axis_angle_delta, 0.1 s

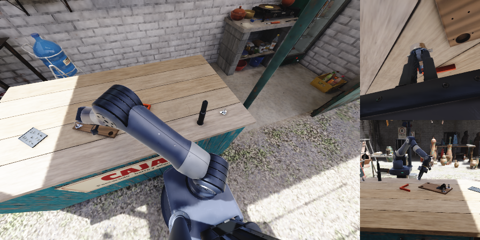R 513 345 841, 30 -39 -87, 67 74 -10, 13. Base. Camera 9 133 1469, 54 -18 -82, -31 -95 0

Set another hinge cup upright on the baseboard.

position: -0.7 4.7 -0.6; rotation: -0.18 -0.71 0.68 8.8; gripper: 0.0
base: 0.0 0.0 0.0
